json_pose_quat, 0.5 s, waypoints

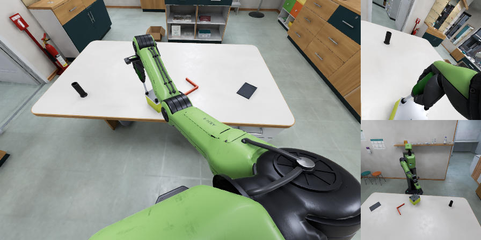R 740 -56 989, 1 0 -100, 97 23 0, 28, tips 15 24 124, 23 67 126, 5 66 125, -10 43 56. Base. Head -22 56. Camera 114 -27 1435, 52 -21 -83, -38 -93 0
{"arm": {"position": [0.740, -0.056, 0.989], "rotation": [0.003, 0.622, 0.783, 0.000], "gripper": 0.028, "thumb": [0.015, 0.024, 0.124], "index": [0.023, 0.067, 0.126], "middle": [0.005, 0.066, 0.125], "ring": [-0.010, 0.043, 0.056]}, "base": [0.000, 0.000, 0.000], "head": [-0.385, 0.977]}

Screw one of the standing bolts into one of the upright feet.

{"arm": {"position": [0.740, -0.056, 0.982], "rotation": [0.001, 0.623, 0.782, -0.003], "gripper": 0.013, "thumb": [0.021, 0.057, 0.113], "index": [0.022, 0.051, 0.120], "middle": [0.005, 0.053, 0.119], "ring": [-0.010, 0.042, 0.056]}, "head": [-0.385, 0.975]}
